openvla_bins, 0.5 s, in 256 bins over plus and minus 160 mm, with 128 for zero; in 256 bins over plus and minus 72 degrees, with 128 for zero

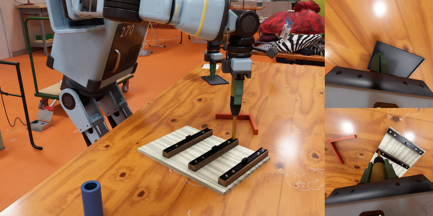R 213 -29 901, 3 93 37, -4 37 -93, 32. L 265 -175 1663, 2 93 37, 35 34 -87, 2. Base. Camera 471, -2 -93 -37

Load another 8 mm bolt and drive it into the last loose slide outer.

128 129 128 128 128 128 0 128 128 128 128 128 128 0 128 128 128
